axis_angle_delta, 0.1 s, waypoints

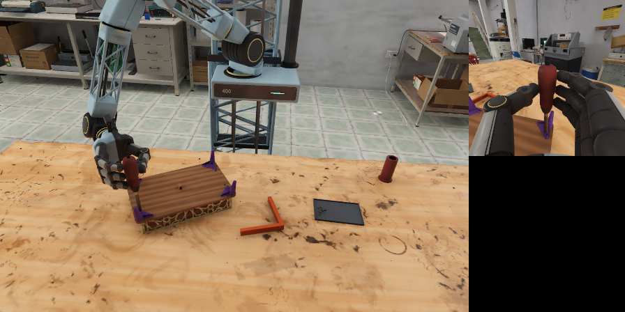R 719 -259 205, 77 64 -4, 64 -77 -3, 29, tips 0 -27 175, 30 25 177, 0 26 177, -30 24 177. Camera 1359 60 702, -83 -6 -56, -8 100 2

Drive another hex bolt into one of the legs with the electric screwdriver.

position: 0.0 0.0 -0.3; rotation: -0.61 -0.41 -0.68 0.2; gripper: 1.5; thumb: 0.0 2.0 -0.7; index: 0.0 -1.0 -0.3; middle: 0.0 -1.1 -0.3; ring: 0.0 -0.9 -0.2
